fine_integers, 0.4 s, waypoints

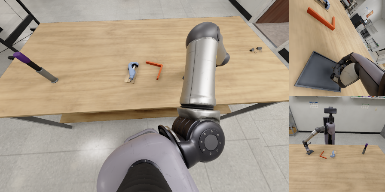R 386 -512 15, -5 -1 -100, 98 20 -5, 0, tips 15 34 90, 16 45 91, 5 37 58, -8 34 52. Base. Head -24 64. Camera 107 -27 558, 40 -18 -90, -41 -91 0
38605,-51184,1549,-19612,-24146,531,0,1475,3400,8978,1577,4526,9097,521,3663,5791,-827,3401,5177,0,0,0,-4175,11175

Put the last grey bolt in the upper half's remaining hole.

38945,-50342,2055,-19289,-24597,673,0,1477,3495,8947,1609,4372,9042,517,3674,5818,-829,3399,5187,2,-8,5,-4156,11175
